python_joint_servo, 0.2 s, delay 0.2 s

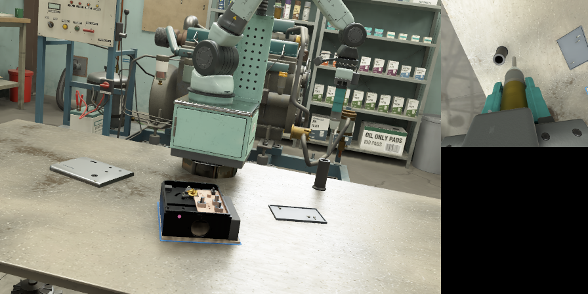R joints -61 22 30 115 -15 47 13, 27 383 291, 0 0 -100, 100 -7 0, 34. Camera 1536 284 501, -95 -16 -26, -20 97 14
arm.servo_j([-1.066, 0.377, 0.532, 2.005, -0.254, 0.825, 0.234])
arm.gripper.move(0.034)

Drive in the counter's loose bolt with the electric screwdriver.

arm.servo_j([-0.907, 0.392, 0.445, 1.981, -0.220, 0.817, 0.195])
arm.gripper.move(0.001)
